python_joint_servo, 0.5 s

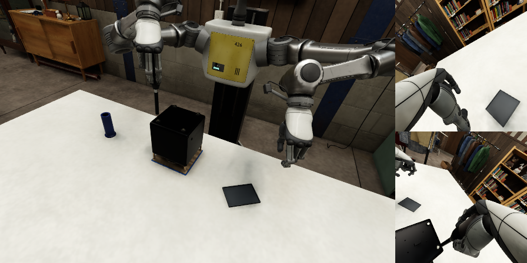R joints 81 43 -39 108 71 -95 44, 654 -63 354, 0 0 -100, 87 50 0, 26, tips 15 27 134, 26 69 135, 6 70 135, -12 47 60. L joints 86 84 -86 126 59 -72 89, 630 346 199, 0 0 -100, -94 -34 0, 24, tips 15 -22 122, 17 -79 123, 7 -47 80, -11 -43 71. Torso joints 604. Base. Camera 1117 276 599, -73 -30 -62, -43 90 7
right.servo_j([1.413, 0.757, -0.686, 1.887, 1.241, -1.653, 0.769])
right.gripper.move(0.026)
right.move_thumb(0.015, 0.027, 0.134)
right.move_index(0.026, 0.069, 0.135)
right.move_middle(0.006, 0.070, 0.135)
right.move_ring(-0.012, 0.047, 0.060)
left.servo_j([1.499, 1.463, -1.506, 2.192, 1.032, -1.250, 1.550])
left.gripper.move(0.024)
left.move_thumb(0.015, -0.022, 0.122)
left.move_index(0.017, -0.079, 0.123)
left.move_middle(0.007, -0.047, 0.080)
left.move_ring(-0.011, -0.043, 0.071)
torso.move(0.604)
base.move(0.000, 0.000, 0.000)

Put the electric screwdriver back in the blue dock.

right.servo_j([1.416, 0.792, -0.664, 1.893, 1.261, -1.676, 0.777])
right.gripper.move(0.012)
right.move_thumb(0.016, 0.057, 0.124)
right.move_index(0.024, 0.057, 0.131)
right.move_middle(0.006, 0.056, 0.128)
left.servo_j([1.499, 1.463, -1.505, 2.193, 1.032, -1.251, 1.551])
left.move_middle(0.007, -0.048, 0.080)
left.move_ring(-0.011, -0.044, 0.071)
